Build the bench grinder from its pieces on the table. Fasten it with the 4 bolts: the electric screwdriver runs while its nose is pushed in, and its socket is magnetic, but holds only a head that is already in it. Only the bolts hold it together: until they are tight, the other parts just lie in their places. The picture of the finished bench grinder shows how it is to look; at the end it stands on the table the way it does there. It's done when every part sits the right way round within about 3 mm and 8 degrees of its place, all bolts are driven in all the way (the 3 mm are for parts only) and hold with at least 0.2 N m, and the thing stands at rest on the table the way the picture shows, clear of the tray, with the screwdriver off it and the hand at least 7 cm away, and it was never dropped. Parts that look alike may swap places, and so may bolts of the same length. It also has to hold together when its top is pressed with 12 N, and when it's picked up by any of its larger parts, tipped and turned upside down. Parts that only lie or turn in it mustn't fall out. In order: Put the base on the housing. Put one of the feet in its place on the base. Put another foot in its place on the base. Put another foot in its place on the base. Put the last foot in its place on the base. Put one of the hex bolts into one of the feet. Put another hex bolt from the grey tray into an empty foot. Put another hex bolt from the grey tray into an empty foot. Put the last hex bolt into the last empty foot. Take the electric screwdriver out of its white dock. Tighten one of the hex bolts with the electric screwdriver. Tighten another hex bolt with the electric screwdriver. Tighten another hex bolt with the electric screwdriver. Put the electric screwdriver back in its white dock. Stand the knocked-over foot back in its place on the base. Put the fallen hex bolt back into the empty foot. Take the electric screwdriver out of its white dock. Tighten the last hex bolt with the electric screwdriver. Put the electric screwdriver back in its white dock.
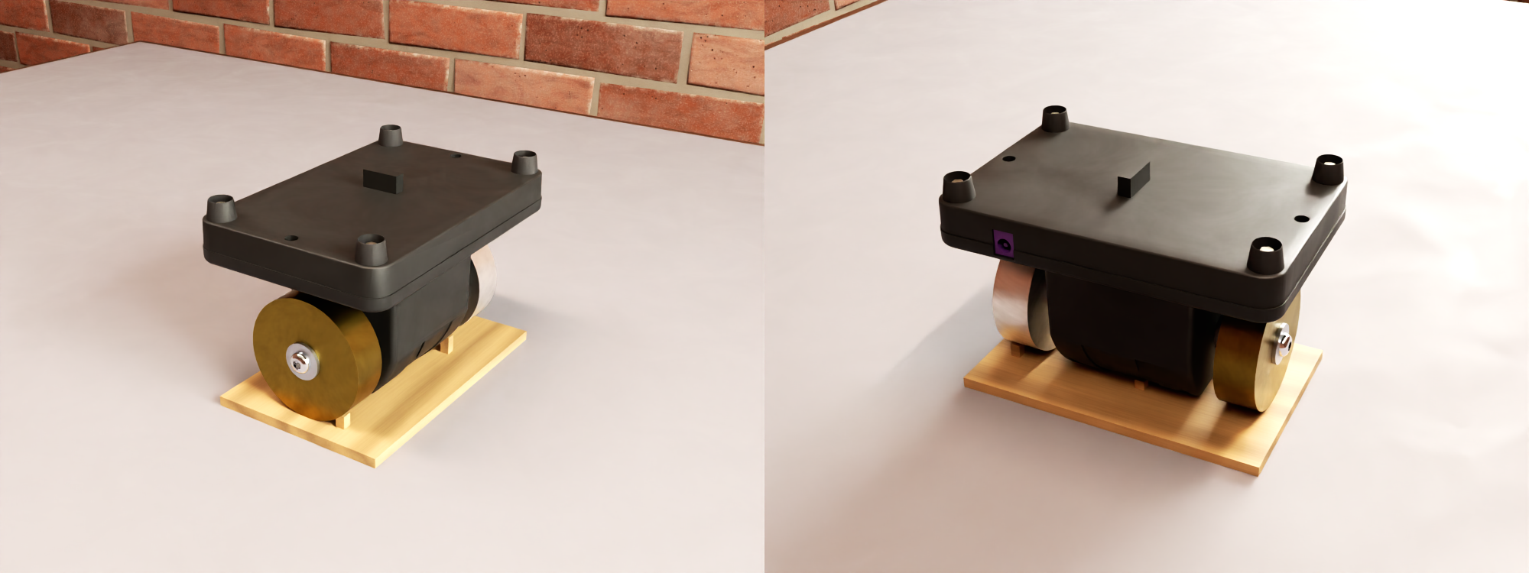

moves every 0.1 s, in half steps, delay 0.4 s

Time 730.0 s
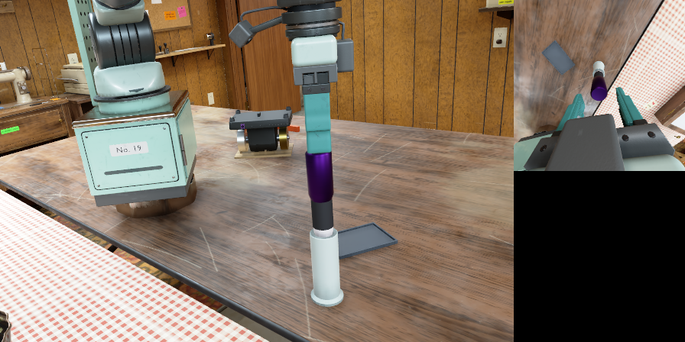C520 R517545382500600500490500400060e461445424

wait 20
R499504502
R497514501
R498530499
R498550499e507522479
R500568500
R501570498
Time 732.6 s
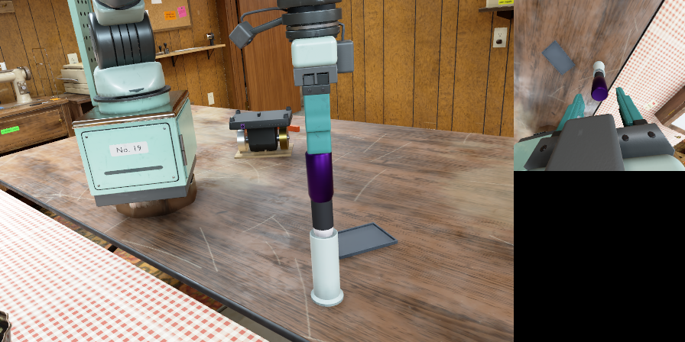C520 R517546383500600500490500401060e461445424

R501558498
R500542500
R500524500
R500510500
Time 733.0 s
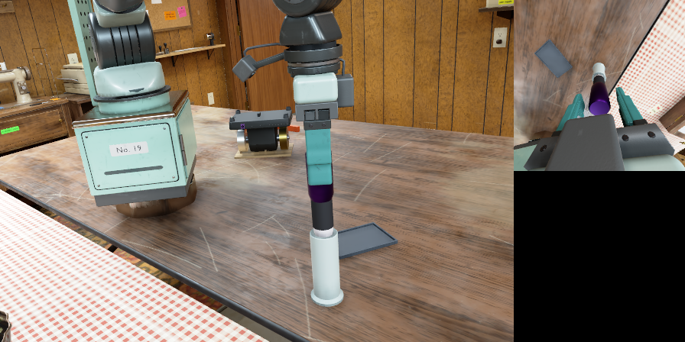C520 R517555382500600500490500401060e463449420

hold
hold
R500500500500500500460
R500500500500500500460
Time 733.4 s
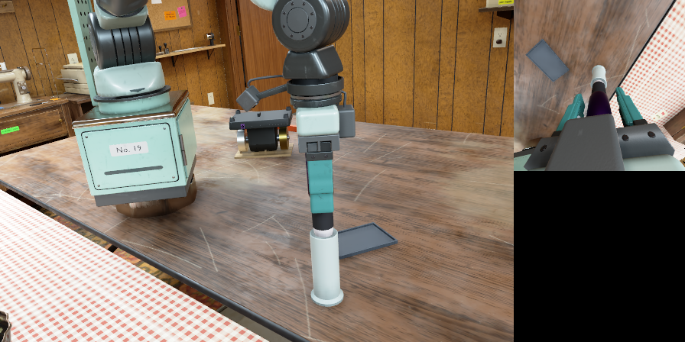C520 R517565382500600500490500401060e466454417

R500500500500500500460
R500500500500500500460
R500500500500500500461
hold
hold
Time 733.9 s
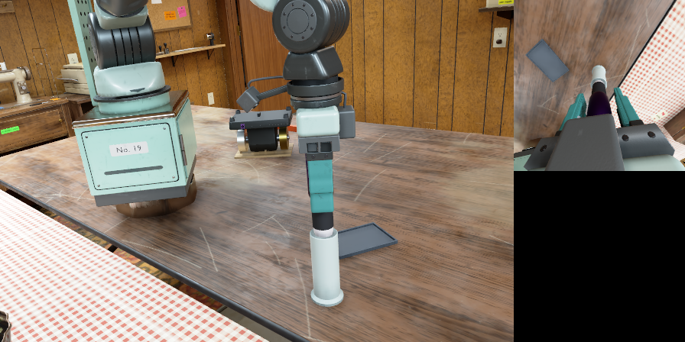C520 R517565382500600500490500401054e466454417

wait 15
R500492500
R500480500
R500458500
R497438501
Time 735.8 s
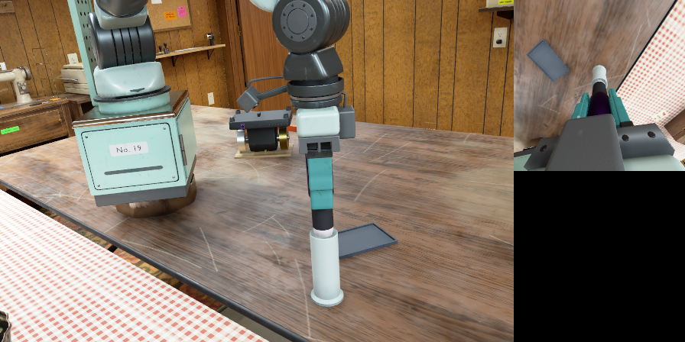C520 R517565383500600501490501401035e466454417

R499422502
R501414504
R503414509
R506420514
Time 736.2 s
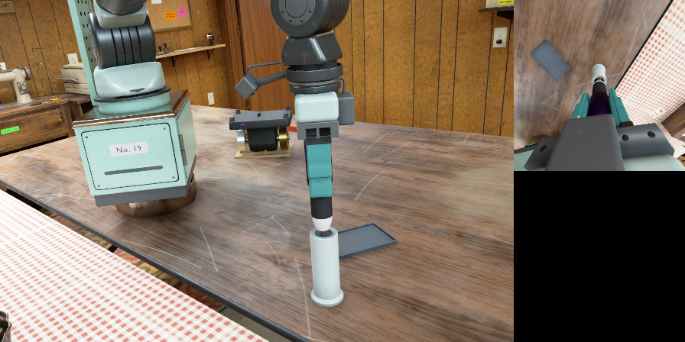C520 R517559383500600500490500401035e465452419

R512432527500502500500e487472527
R519448540
R527464553500504500500
R535476566500504500500
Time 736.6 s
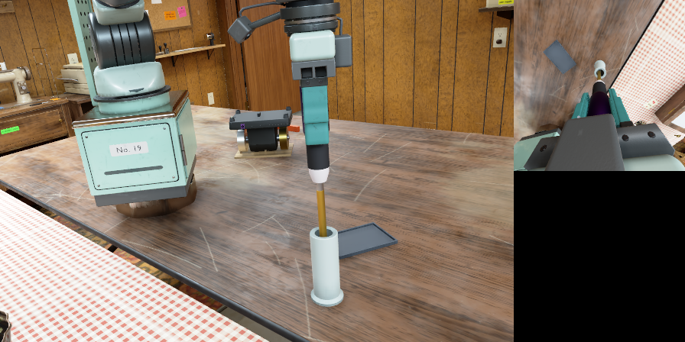C520 R517541384500600500490500401035e460444425

R540484578500506500500
R542492585500506500500
R543496587500506500500
R541496587500506500500
